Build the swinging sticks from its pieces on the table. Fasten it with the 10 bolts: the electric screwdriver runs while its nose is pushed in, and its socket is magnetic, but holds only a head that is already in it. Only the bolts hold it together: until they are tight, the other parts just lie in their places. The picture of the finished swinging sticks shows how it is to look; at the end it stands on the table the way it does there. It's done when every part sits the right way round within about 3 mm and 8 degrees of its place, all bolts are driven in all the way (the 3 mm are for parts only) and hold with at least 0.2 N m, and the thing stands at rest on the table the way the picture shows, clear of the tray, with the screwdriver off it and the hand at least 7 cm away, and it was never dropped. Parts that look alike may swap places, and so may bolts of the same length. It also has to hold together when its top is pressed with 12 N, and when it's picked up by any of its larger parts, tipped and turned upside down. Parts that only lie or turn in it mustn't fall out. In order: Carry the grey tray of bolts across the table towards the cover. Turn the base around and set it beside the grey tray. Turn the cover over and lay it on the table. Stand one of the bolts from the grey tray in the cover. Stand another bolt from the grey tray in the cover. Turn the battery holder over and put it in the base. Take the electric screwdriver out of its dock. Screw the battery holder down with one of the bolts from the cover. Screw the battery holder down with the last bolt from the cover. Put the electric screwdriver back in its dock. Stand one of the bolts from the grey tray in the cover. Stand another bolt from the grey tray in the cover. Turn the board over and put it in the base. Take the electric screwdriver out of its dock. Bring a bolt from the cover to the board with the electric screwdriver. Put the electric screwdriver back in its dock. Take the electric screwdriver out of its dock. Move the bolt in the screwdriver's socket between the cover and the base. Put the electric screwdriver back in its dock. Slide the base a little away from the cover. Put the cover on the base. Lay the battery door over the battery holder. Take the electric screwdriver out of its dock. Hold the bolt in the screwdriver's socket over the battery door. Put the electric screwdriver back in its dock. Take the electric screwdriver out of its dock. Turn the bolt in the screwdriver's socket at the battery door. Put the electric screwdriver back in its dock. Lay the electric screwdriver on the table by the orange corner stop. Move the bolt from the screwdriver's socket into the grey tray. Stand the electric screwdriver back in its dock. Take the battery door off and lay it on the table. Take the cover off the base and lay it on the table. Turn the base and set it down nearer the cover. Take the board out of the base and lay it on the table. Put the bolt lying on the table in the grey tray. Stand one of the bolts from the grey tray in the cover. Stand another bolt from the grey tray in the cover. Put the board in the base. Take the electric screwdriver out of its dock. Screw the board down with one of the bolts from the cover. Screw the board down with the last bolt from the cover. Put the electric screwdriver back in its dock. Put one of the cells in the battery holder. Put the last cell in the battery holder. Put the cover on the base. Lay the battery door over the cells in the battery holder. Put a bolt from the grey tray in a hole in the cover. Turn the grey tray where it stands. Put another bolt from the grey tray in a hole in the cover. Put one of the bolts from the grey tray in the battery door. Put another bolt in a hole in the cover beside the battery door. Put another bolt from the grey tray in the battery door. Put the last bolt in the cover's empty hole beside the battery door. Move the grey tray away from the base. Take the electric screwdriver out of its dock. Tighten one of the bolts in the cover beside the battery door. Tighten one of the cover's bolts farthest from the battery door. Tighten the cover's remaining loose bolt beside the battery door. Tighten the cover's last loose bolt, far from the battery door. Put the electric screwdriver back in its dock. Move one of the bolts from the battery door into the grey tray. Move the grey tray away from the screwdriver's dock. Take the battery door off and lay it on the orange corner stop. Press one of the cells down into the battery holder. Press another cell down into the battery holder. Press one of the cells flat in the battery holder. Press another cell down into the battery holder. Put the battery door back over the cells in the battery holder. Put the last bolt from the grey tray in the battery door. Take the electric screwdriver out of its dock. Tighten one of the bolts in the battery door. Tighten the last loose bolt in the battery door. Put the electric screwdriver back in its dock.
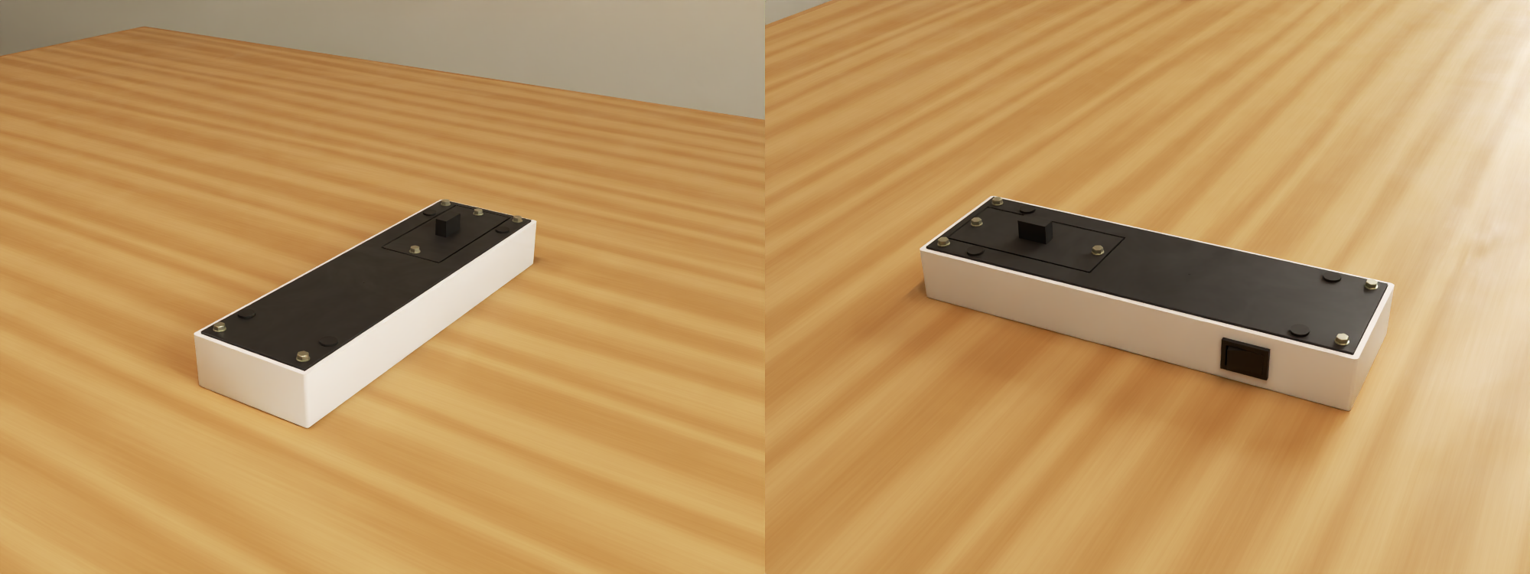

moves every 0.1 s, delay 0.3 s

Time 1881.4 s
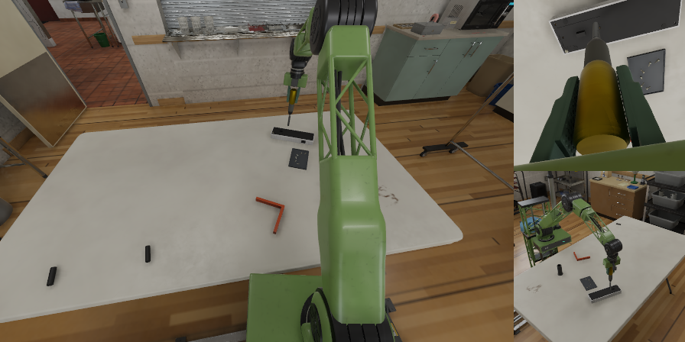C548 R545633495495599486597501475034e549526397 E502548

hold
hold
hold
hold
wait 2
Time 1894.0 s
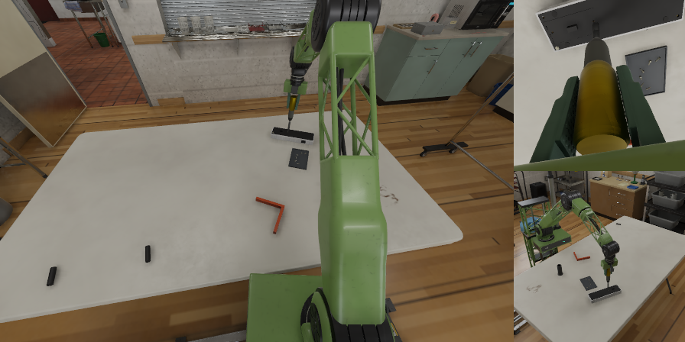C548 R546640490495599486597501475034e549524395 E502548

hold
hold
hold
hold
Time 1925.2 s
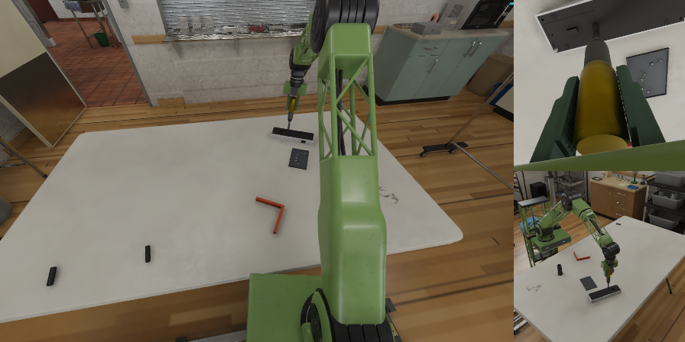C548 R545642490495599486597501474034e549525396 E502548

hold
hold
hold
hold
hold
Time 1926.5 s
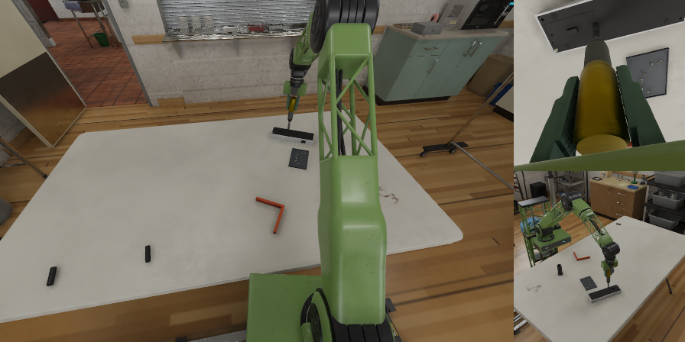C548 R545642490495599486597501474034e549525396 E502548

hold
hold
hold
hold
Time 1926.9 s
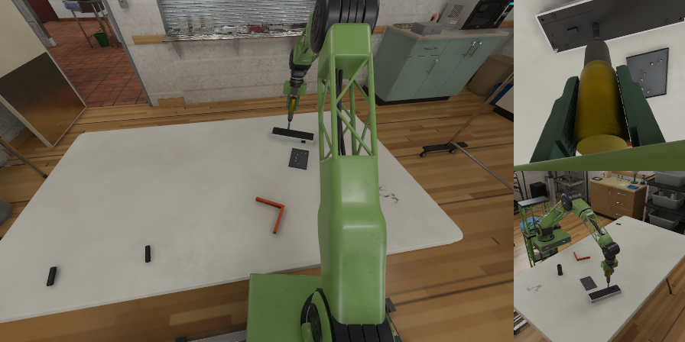C548 R545642490495599486597501474034e549525396 E502548

hold
hold
hold
hold
hold
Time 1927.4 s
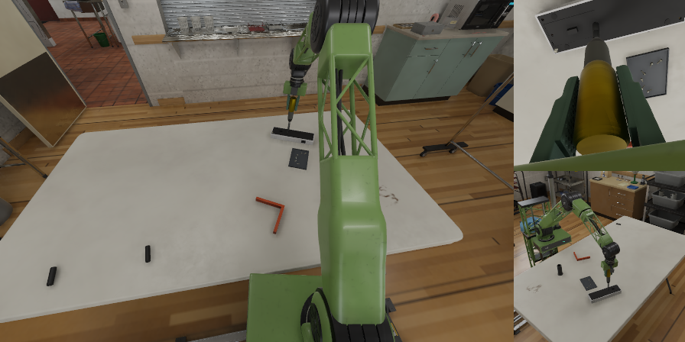C548 R545642490495599486597501475034e549525396 E502548

hold
hold
hold
hold
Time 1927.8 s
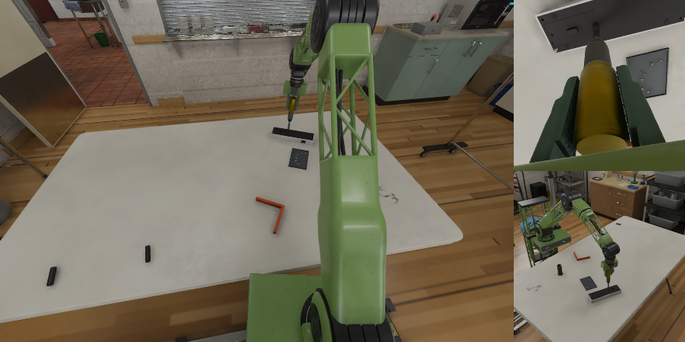C548 R545642490495599486597501475034e549525396 E502548

hold
hold
hold
hold
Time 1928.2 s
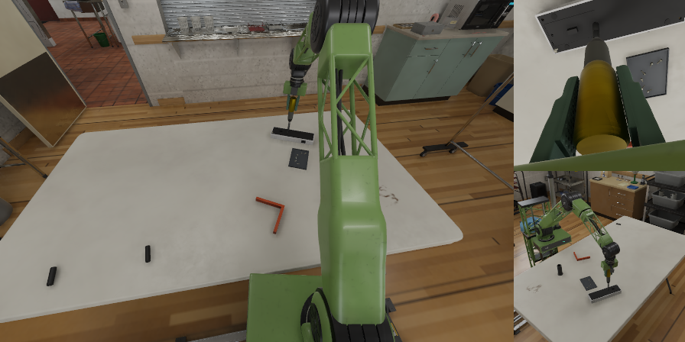C548 R545642490495599486597501475034e549525396 E502548

hold
hold
hold
hold
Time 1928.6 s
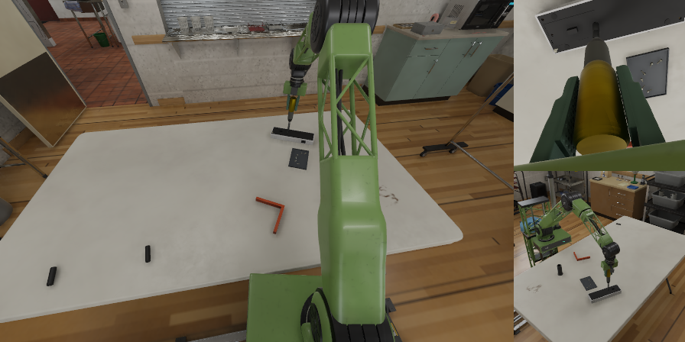C548 R545642490495599486597501475034e549525396 E502548

hold
hold
hold
hold
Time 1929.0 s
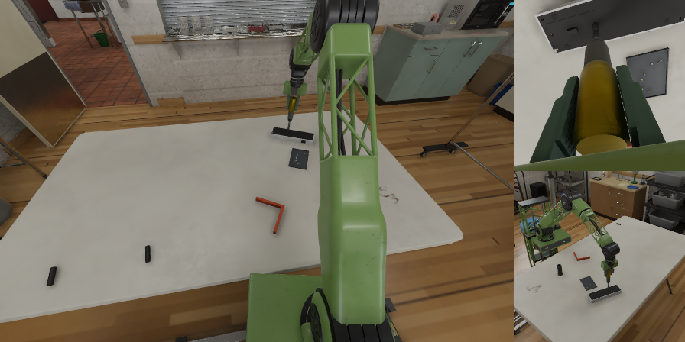C548 R545642490495599486597501474034e549525396 E502548

hold
hold
hold
hold
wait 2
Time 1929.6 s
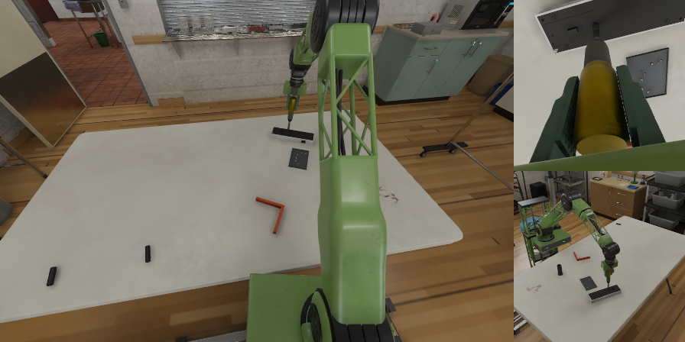C548 R545642490495599486597501474034e549525396 E502548

hold
hold
hold
hold
hold
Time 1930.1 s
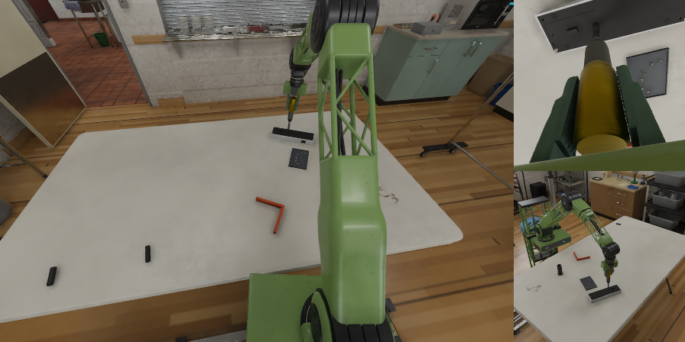C548 R545642490495599486597501474034e549525396 E502548

hold
hold
hold
hold
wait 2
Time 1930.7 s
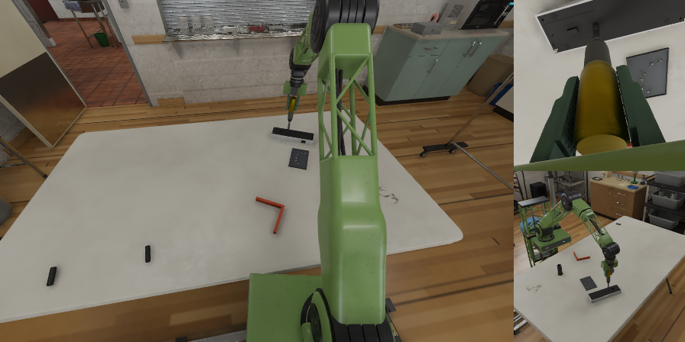C548 R545642490495599486597501474034e549525396 E502548

hold
hold
hold
hold
hold
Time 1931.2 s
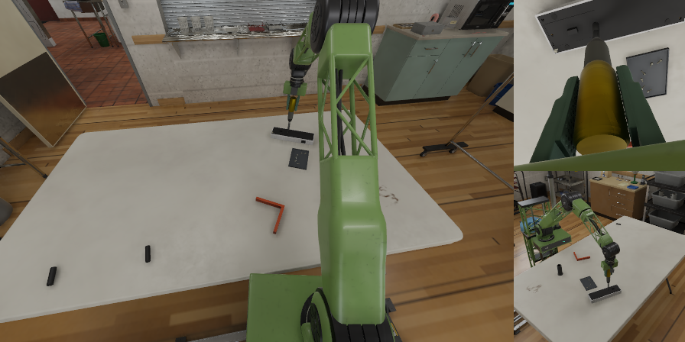C548 R545642490495599486597501475034e549525396 E502548

hold
hold
hold
hold
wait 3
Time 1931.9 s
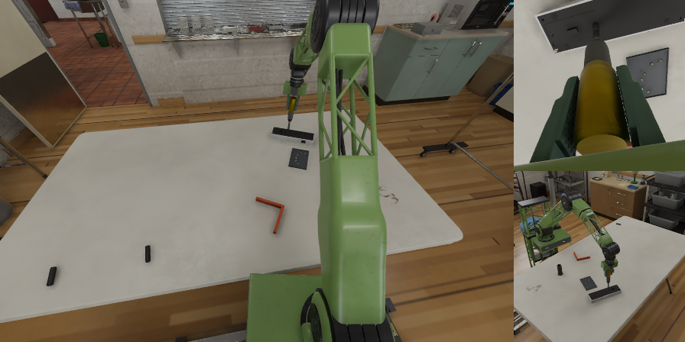C548 R545642490495599486597501475034e549525396 E502548

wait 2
R500500500
R500501500
R500501500500501500500
R500500500500505500500
R500500500500510500500
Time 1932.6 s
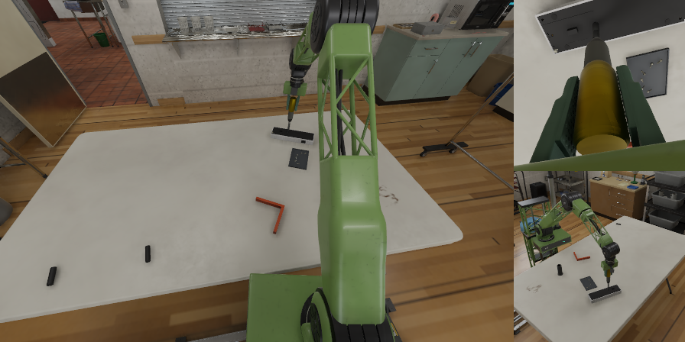C548 R545642490495599486597501474034e549525396 E502548

R500500500500513500500
R499500500500515499500
R499500501500516499500
R500500501500516499500
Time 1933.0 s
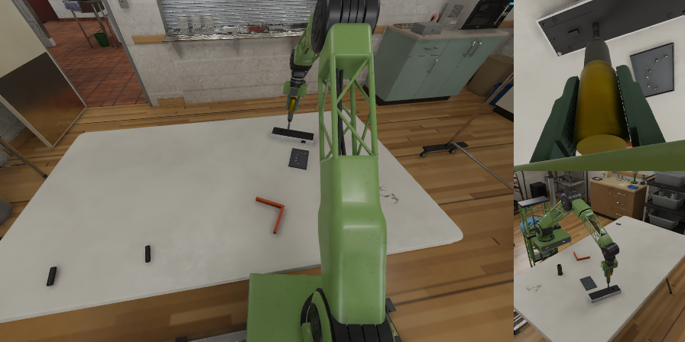C548 R545642490493599486593501464034e549525396 E502548

R500500501500514500500
R500500500500512499500
R500500500500507499500
hold
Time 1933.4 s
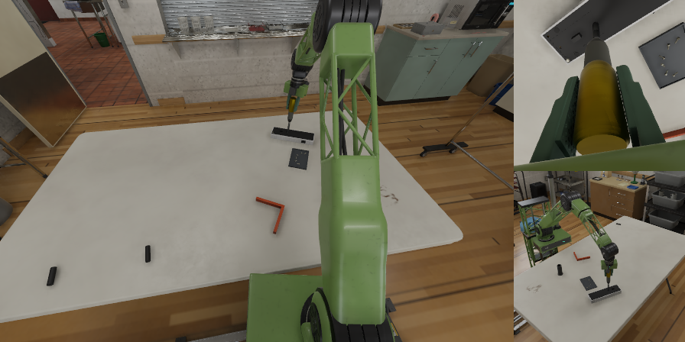C548 R545642490490599488582501443034e550525395 E502548

hold
hold
hold
hold
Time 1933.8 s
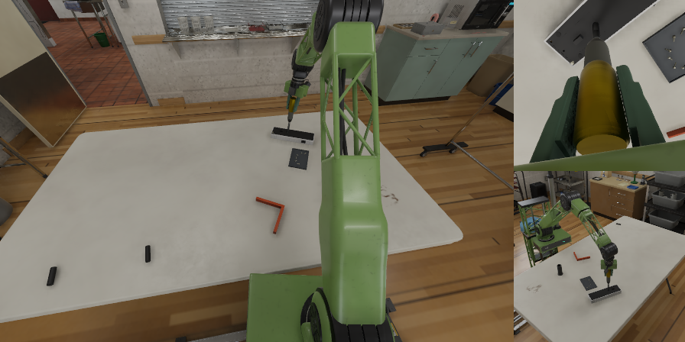C548 R545642491489599489577501436034e550524395 E502548

hold
hold
hold
hold
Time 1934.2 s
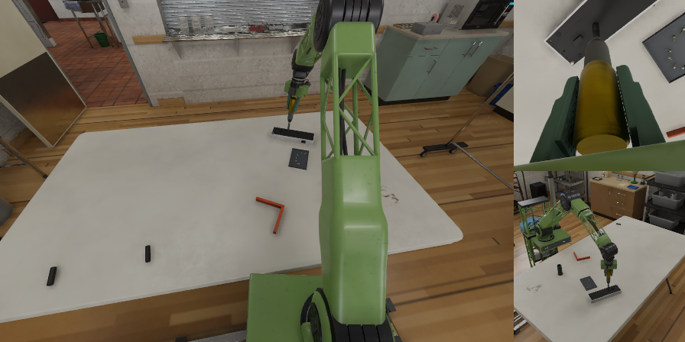C548 R545642491489599489577501436034e550524395 E502548

hold
hold
hold
hold
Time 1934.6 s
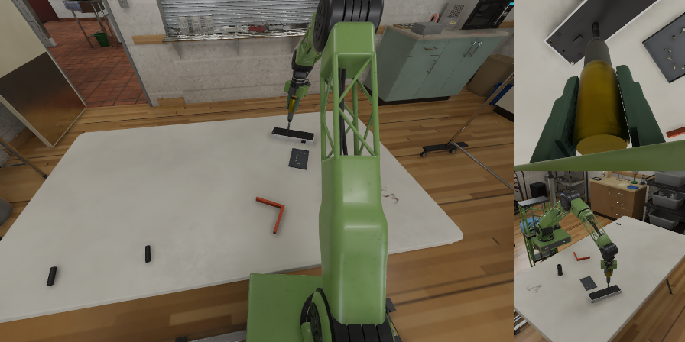C548 R545642491489599489577501436034e550524395 E502548

hold
hold
R500499500
R500498500
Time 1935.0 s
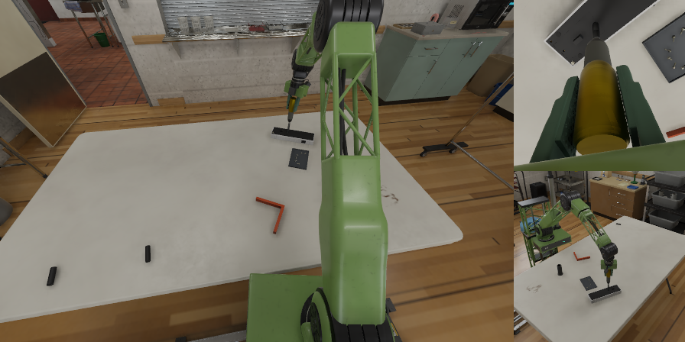C548 R545642491489599488577501436034e550524395 E502548

R500497500
R500497500
R500497500
hold
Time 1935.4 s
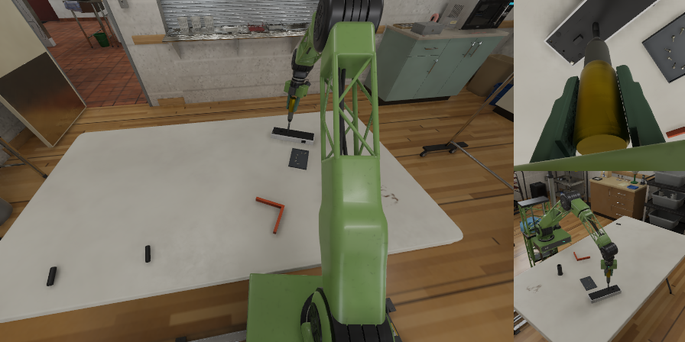C548 R545642490489599488577501436034e550524395 E502548

hold
hold
hold
hold
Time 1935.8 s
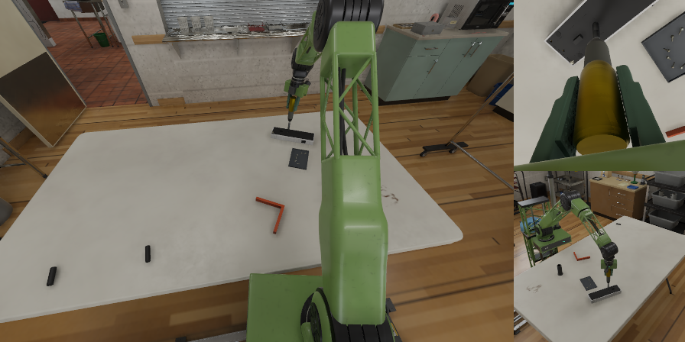C548 R545641490490599488577501436034e550524395 E502548

hold
hold
hold
hold
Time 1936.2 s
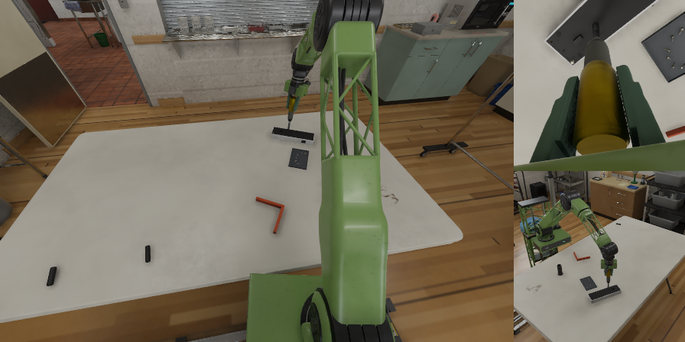C548 R545641490490599488577501436034e550524395 E502548

hold
hold
hold
hold
